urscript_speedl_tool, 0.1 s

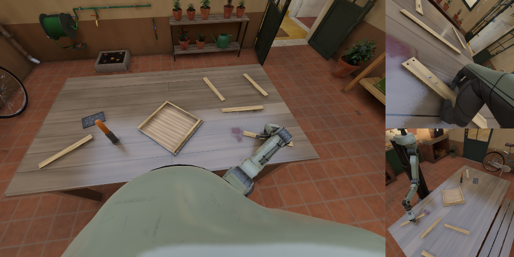R 479 834 471, 14 99 -3, 29 -1 96, 17, tips 23 31 130, 24 79 131, 8 54 76, -14 51 68. Base. Head -12 57. Camera 836, 0 84 55, 100 0 0

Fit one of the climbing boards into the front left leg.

speedl(in_tool([-0.009, 0.001, -0.048, 0.00, 0.00, 0.00]), a=5)
rq_move(251)
set_thumb([0.000, 0.000, 0.000])
set_index([0.000, 0.000, 0.000])
set_middle([0.000, 0.000, 0.000])
set_ring([0.000, 0.000, 0.000])
set_base([0.000, 0.000, 0.00])
set_head([0.00, 0.00])
